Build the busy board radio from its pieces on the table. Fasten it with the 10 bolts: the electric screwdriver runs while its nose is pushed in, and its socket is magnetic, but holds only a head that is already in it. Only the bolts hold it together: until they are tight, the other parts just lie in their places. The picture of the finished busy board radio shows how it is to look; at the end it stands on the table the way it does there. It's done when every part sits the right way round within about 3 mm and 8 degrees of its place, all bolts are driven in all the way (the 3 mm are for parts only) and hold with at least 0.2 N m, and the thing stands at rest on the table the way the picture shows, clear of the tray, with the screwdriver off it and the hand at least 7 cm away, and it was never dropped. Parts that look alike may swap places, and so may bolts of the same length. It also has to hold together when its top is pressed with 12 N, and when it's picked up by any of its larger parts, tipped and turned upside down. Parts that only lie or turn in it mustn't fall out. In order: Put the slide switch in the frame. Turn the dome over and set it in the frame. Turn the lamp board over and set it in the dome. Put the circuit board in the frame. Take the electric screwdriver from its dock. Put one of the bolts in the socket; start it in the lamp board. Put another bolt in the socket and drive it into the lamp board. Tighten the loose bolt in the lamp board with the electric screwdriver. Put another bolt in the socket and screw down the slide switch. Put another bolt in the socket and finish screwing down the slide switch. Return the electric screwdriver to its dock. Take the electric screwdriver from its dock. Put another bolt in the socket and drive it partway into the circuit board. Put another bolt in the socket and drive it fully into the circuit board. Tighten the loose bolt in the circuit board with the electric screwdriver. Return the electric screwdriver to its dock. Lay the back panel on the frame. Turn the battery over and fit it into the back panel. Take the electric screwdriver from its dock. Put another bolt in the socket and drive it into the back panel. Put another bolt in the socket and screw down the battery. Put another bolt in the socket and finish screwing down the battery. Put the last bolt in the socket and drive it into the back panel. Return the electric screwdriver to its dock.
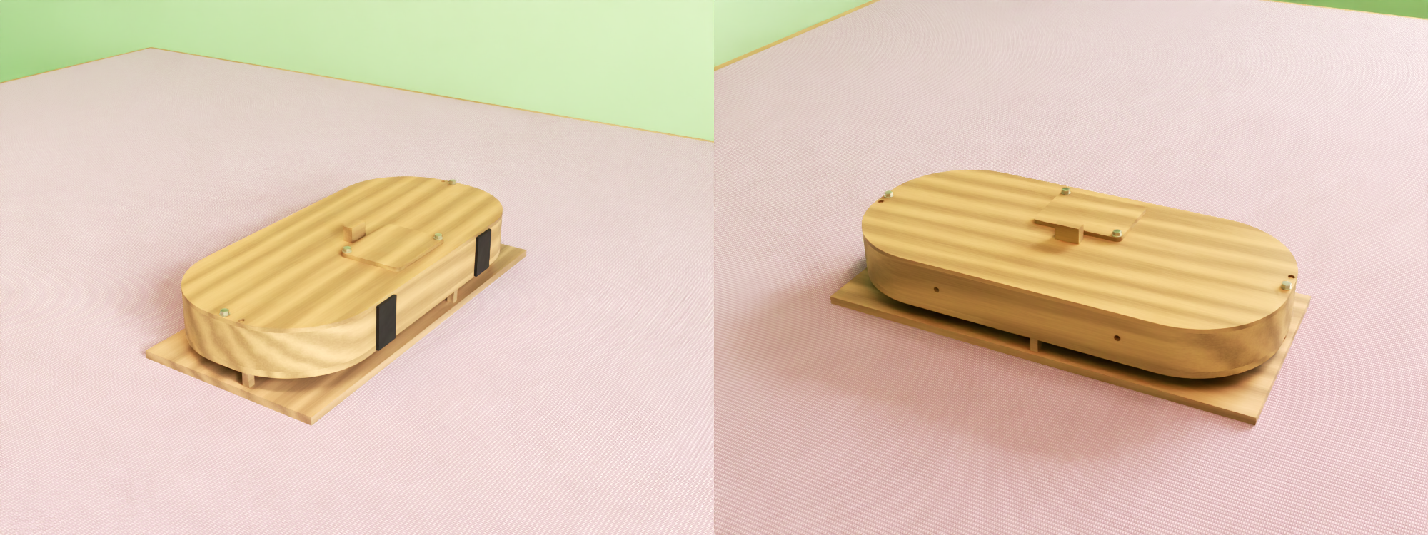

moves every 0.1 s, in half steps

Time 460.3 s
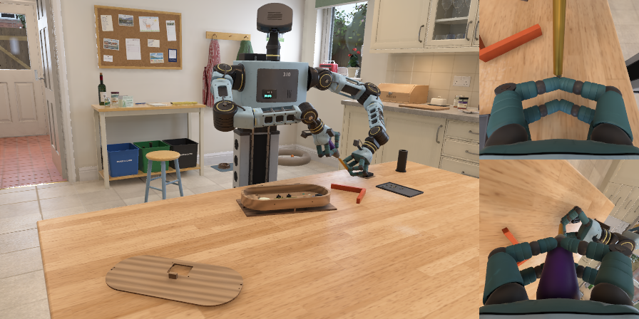C514 R596581615559574534547435560003t519490607i519510607m481511607r481489607e488544594 L619608627438570465450499587000t519504608i519496609m481495609r481505609e658529711

R497498504579590543500i501489491m501487490r501512490 Li500512490r500487489
R498496505586598546500i501489491m501487490r501512490 Lt500492493i500512489m500513489
R498496505586600548500i501489490m501487490r501512490 Li500513489r500486488
R497498504580592544500i501488490m501487490r501512490 Li500513488m500514488r500486487
